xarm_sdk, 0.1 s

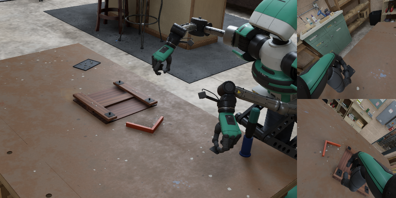R 572 -229 933, 0 0 -100, 97 26 0, 8, tips 17 31 107, 18 64 108, 6 43 74, -10 40 66, -21 39 59. L 660 364 905, 22 -4 -97, -14 -99 1, 0, tips 18 -36 106, 19 -54 108, 7 -44 67, -10 -42 59, -21 -40 54. Base. Camera 1437 1279 1714, -41 -78 -47, -89 44 5
right.set_servo_cartesian([571.5, -228.7, 933.5, 180.0, 0.0, 104.8])
right.set_gripper_position(69)
right.move_thumb(17.3, 30.8, 106.8)
right.move_index(17.7, 63.9, 108.3)
right.move_middle(6.4, 43.3, 74.3)
right.move_ring(-9.8, 40.4, 66.0)
right.move_little(-21.4, 39.0, 59.5)
left.set_servo_cartesian([659.9, 363.6, 905.3, 179.6, -13.1, -8.1])
left.set_gripper_position(0)
left.move_thumb(18.1, -35.7, 106.1)
left.move_index(19.3, -53.9, 108.1)
left.move_middle(6.5, -43.9, 66.5)
left.move_ring(-9.8, -41.7, 59.3)
left.move_little(-21.2, -40.4, 53.9)
base.move(0.0, 0.0, 0.0)

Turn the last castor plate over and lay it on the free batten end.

right.set_servo_cartesian([572.1, -229.6, 932.7, 180.0, -0.1, 104.8])
right.move_index(17.7, 63.8, 108.2)
right.move_middle(6.4, 43.3, 74.4)
right.move_ring(-9.8, 40.5, 66.1)
right.move_little(-21.3, 39.0, 59.6)
left.set_servo_cartesian([660.5, 362.7, 905.2, 179.7, -13.1, -8.1])
left.set_gripper_position(1)
left.move_thumb(18.5, -39.4, 105.3)
left.move_index(19.8, -50.8, 106.3)
left.move_middle(6.5, -43.9, 66.4)
left.move_ring(-9.9, -41.2, 59.6)
left.move_little(-20.8, -40.1, 54.5)
base.move(7.3, -28.8, 0.0)
